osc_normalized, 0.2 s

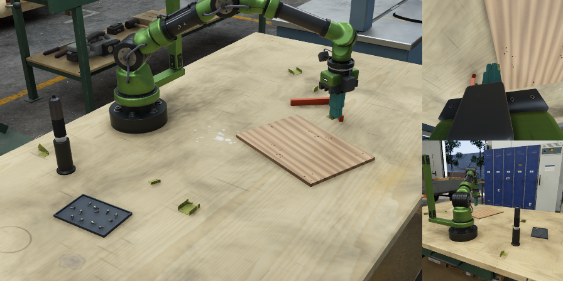R 512 244 830, 0 1 -100, -39 -92 0, 0. Camera 1064 -1059 1503, -53 70 -48, 80 59 -2

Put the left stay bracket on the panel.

[0.135, -0.173, -0.062, -0.002, 0.008, 0.033, 0.99]
